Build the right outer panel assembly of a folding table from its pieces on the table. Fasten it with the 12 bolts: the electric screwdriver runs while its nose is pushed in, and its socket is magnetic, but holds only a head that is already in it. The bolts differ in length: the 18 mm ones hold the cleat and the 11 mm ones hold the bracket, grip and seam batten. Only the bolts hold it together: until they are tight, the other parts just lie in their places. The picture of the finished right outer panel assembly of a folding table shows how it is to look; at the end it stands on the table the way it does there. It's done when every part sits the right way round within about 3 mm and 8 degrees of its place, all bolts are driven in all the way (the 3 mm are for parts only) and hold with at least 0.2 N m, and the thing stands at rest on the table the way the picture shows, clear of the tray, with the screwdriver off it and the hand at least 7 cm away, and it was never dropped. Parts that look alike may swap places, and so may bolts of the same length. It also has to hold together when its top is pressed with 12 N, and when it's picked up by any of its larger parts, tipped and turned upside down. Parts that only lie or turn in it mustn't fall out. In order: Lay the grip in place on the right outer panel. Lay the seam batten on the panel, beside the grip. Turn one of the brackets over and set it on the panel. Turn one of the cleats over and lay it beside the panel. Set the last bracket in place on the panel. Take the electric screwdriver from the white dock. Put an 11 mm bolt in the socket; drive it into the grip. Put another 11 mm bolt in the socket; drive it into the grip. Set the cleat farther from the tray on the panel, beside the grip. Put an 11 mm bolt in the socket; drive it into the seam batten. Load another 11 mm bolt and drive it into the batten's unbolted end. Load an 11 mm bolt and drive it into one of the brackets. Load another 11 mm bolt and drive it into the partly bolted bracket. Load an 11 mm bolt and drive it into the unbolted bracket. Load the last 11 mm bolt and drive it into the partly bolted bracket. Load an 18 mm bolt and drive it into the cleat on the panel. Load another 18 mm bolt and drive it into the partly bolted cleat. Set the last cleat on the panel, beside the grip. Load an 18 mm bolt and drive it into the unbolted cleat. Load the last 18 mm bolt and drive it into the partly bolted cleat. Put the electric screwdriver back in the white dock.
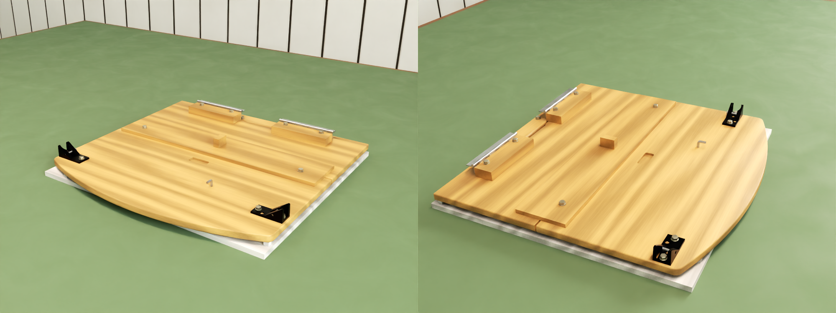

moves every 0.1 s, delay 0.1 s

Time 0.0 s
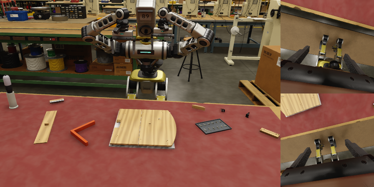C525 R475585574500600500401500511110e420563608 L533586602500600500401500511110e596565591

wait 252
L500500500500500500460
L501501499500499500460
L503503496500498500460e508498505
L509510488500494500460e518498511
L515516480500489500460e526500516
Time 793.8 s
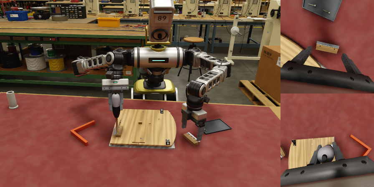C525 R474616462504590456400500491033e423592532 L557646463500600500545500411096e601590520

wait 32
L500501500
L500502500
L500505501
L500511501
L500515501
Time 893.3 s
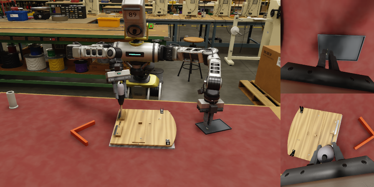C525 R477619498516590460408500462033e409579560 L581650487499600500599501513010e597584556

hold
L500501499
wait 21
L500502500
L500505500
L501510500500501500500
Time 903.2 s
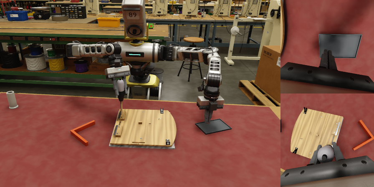C525 R477613498519590461409501458033e409577560 L581645487499600500600501510001e597583556

R498480516501518484500 L469484510500520511500
R496485523503526476500 L455490515498528515500e506499506
R495489528505531470500 L445495519496533518500
R494493527506530470500 L443497521493534520500
R495494521507524475500 L445499520492534520500
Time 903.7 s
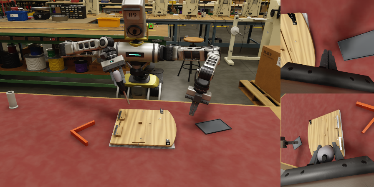C525 R475605509535581453408539499033e397578567 L559639494476597501590523464001e600582559

R498496513505515483500 L445498519489533520500
R499497506503507492500 L442496519486533521500
R500499502501502497500 L443495520484531522500e503511501
R500499500500501499500 L445496520482529521500
L445496519480528521500
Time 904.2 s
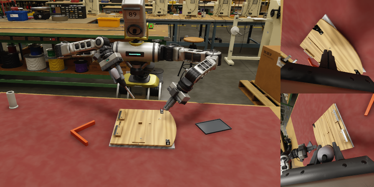C525 R474604514543576451420557519033e389581572 L529637504443582504541532415001e602588560

L444497519478527522500
L447496518478523520500
L453496516480518517500
L463497511486512512500e491510492
L473499506493506507500
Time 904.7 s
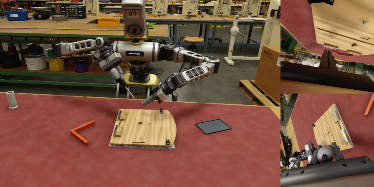C525 R474604514542576451420557520033e389581572 L501635513420560505494501400001e600597558

L485500502
L493500501
L498501500500500500500
hold
L500500500
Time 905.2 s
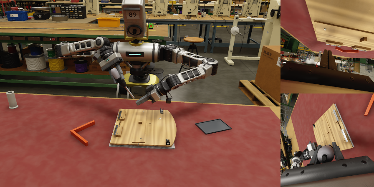C525 R474604514542576451420557520033e389581572 L495635514418558506491497400001e597598555

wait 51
L500499500
L499497501
L497495501
L496494501
L496493500
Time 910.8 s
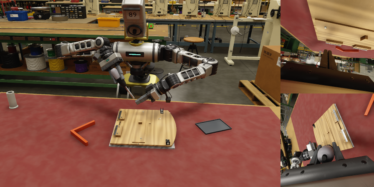C525 R474604514542576451420557520033e389581572 L494633514418558506491497400001e596598555

L497495500
L498497500
L498498500
hold
L498500501
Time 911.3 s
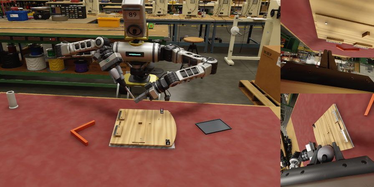C525 R474604513542576450420557520033e389581572 L493631514419558506491497400001e595597554

R500500501 L498500501
L498500501
hold
hold
hold
L500499500
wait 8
L499500500500500498500
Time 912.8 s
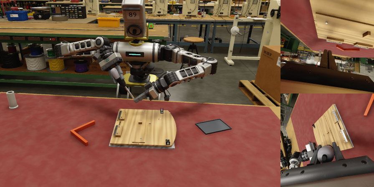C525 R474604514542576450420557520033e389581572 L493631514419558506491497400001e595597554

L499499500499500495500
R501500500499497499500 L500499500500502493500
R502499501497494500500 L500498501501504492500
R502499500494491500500 L500499500504506494500
R503499500491487501500 L499499500506509497500
